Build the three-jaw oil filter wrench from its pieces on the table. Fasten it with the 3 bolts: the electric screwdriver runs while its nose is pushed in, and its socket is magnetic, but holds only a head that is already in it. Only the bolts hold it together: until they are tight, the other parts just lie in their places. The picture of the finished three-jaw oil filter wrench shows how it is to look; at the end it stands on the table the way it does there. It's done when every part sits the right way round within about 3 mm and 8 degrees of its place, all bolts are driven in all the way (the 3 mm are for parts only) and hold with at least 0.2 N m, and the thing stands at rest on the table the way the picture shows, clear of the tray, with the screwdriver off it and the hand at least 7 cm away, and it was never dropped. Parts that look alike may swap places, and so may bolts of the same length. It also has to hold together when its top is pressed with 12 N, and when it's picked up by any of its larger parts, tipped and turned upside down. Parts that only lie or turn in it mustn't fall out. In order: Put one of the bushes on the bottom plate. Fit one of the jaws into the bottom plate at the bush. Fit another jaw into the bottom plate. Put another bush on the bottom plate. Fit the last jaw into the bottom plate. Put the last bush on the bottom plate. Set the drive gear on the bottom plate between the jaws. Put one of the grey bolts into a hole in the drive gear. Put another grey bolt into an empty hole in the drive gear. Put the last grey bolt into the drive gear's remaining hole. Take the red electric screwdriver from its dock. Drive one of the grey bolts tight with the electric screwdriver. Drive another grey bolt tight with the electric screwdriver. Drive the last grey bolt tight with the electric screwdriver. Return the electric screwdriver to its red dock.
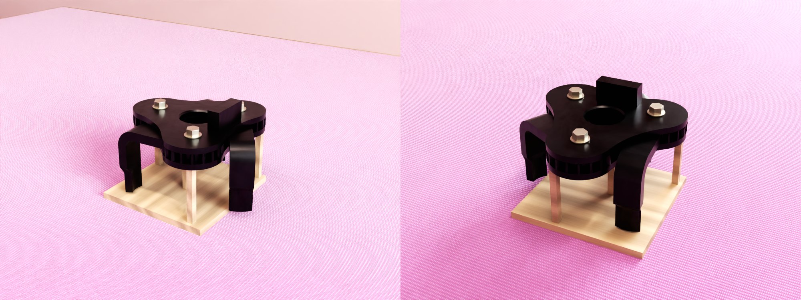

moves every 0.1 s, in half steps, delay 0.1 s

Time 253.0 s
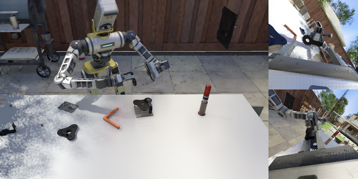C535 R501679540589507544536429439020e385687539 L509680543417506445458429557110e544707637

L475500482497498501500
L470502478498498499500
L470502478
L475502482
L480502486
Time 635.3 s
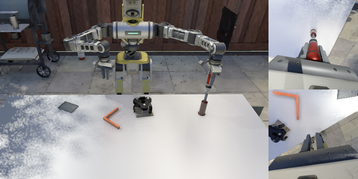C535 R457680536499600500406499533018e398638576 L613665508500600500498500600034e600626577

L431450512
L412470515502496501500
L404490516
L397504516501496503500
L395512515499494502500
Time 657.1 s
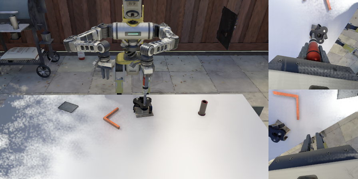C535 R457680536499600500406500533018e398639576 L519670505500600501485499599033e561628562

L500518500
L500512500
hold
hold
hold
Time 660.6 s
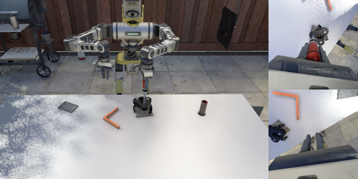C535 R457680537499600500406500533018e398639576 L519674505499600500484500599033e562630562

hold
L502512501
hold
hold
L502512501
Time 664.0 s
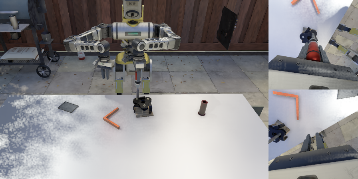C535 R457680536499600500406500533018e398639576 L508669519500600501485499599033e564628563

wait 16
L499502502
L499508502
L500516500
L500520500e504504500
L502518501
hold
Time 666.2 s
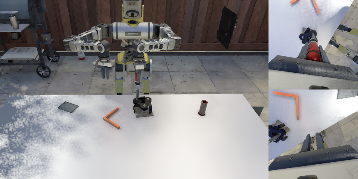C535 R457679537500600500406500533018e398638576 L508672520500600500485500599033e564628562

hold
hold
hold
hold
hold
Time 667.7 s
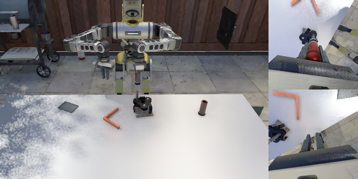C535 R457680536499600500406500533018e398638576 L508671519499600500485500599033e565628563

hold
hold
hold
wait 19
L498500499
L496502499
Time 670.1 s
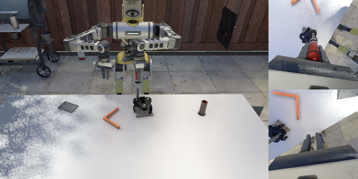C535 R457680536499600500406500533018e398638576 L508669520500600501485499599033e564627563

L498502499
hold
hold
L500498500
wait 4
L500498500
L500502500
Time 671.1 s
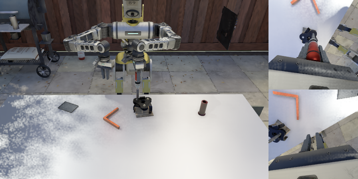C535 R457680536499600500406500533018e398638576 L508670519500600501485499599033e564628562

L500512500
L500518500
L502514501
hold
hold
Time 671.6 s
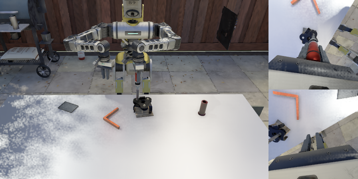C535 R457680537499600500406500533018e398638576 L508672519500600499485501599033e564628562

hold
L501510503
hold
hold
hold
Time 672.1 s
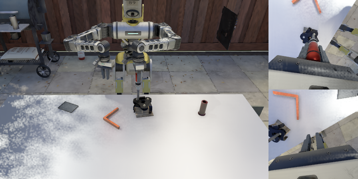C535 R457680537499600500406500533018e398638576 L507672519500600499485501599033e564628562

hold
hold
hold
L497508501
L501502503
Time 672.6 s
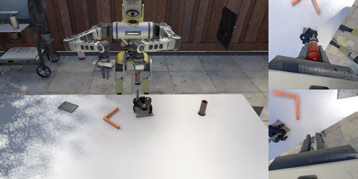C535 R457680537499600500406500533018e398638576 L507672519499600499485501599033e564628562

L504496501
L503490499
L497488501
hold
hold
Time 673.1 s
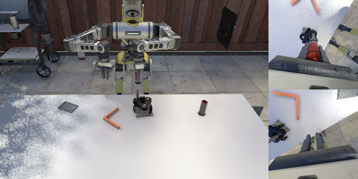C535 R457680536499600500406500533018e398638576 L508670519500600501485499599033e564627562

hold
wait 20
L497502501
L499512502
L500520500
L503514499
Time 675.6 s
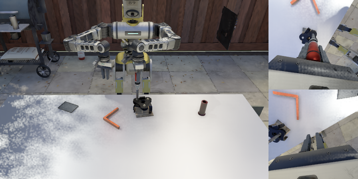C535 R457680537499600500406500533018e398638576 L507671519500600501485499599033e564628562

hold
L502510501
hold
hold
hold
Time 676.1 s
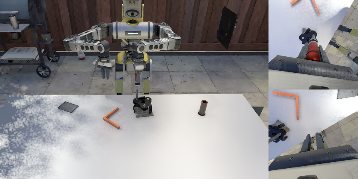C535 R457680537499600500406500533018e398638576 L508672520500600501485499599033e564629562

hold
hold
hold
hold
hold
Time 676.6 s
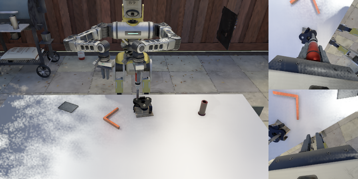C535 R457680537499600500406500533018e398638576 L508672519501600500484500599033e564628562

L495510502
L499504504
L501498503
L503492499
L499488497
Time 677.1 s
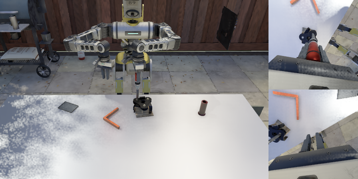C535 R457680536499600500406500533018e398638576 L507671519500600501485499599033e563628562

L498488499
hold
L500496500
hold
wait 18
L501500503
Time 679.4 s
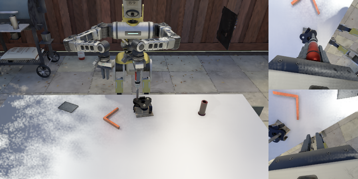C535 R457680536499600500406500533018e398638576 L507670519500600501485499599033e563627562

L501504503
L502514501
L501520498
L501514498
L500512500
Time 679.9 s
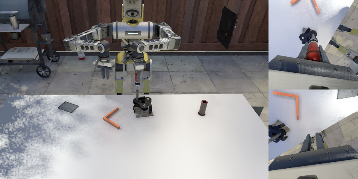C535 R457680537499600500406500533018e398638576 L507672519500600500485500599033e564629562

hold
hold
hold
hold
hold
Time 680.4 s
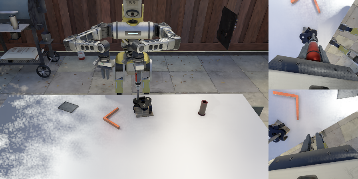C535 R457680536499600500406500533018e398638576 L508672519501600498485502599033e564628562

hold
hold
hold
hold
L501508503
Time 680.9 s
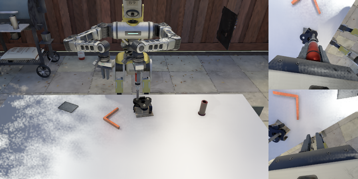C535 R457680537499600500406500533018e398638576 L507672519500600499485501599033e564629562

L503502503
L504496500
L501490498
L497488501
hold
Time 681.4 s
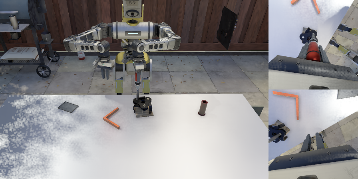C535 R457680536499600500406500533018e398638576 L508670519500600501485499599033e564628562

hold
hold
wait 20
L499502502
L499512504
L499520502
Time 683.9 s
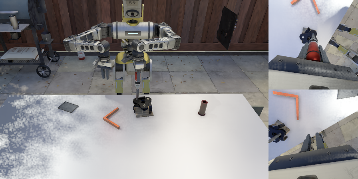C535 R457680536499600500406500533018e398638576 L507671520500600501485499599033e564628562

L500514500
L500512500
hold
hold
hold
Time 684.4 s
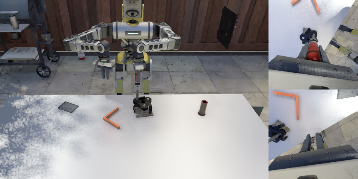C535 R457680537499600500406500533018e398638576 L507672519499600499485500599033e564629562

hold
hold
hold
hold
hold
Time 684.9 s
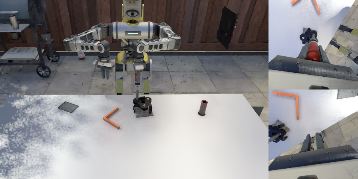C535 R457680537499600500406500533018e398638576 L507672519499600499485501599033e564629562

hold
hold
L499500502
L501490503
L501484503
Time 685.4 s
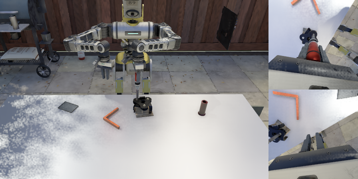C535 R457680537499600500406500533018e398638576 L508671520500600500485500599033e564628562

L497480501
L497484501
hold
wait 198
L500498500
L499504497
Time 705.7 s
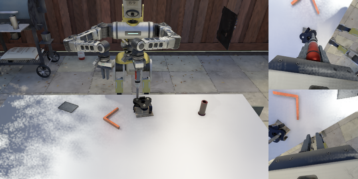C535 R457680536499600500406500533018e398638576 L507669520500600501485499599033e563627563

L498506495
hold
hold
hold
L500498500
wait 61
L499502502
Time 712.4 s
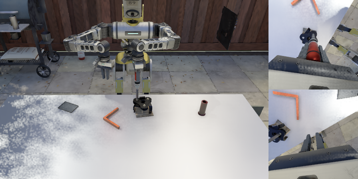C535 R457680536499600500406500533018e398638576 L507670519500600501485499599033e563627562

L500512500
L500518500
L500510500
L500508500
hold
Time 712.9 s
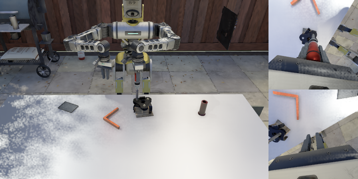C535 R457680537499600500406500533018e398638576 L507672519500600501485499599033e563628562

hold
hold
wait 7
L500502500
L500506500
L500508500
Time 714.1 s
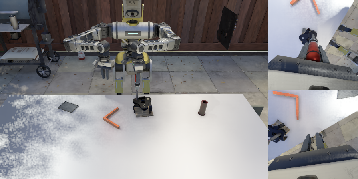C535 R457680537499600500406500533018e398638576 L507673519500600501485499599033e563629562

L500510500
hold
L501508498
L501510498
hold
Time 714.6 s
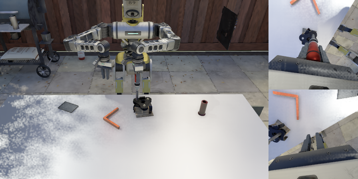C535 R457680537499600500406500533018e398638576 L507673519500600501485499599033e563629562

L500510500
hold
L500510500
hold
hold
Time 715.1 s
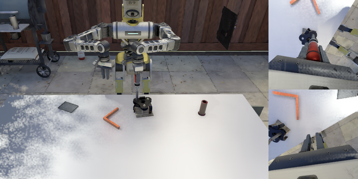C535 R457680537499600500406500533018e398638576 L507674519500600501485499599033e563629562

L500510500
hold
hold
L501510498
hold
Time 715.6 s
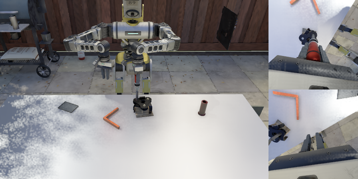C535 R457680537499600500406500533018e398638576 L507674519500600501485499599033e563630562

hold
L498510499
L498512499
L498510499
hold
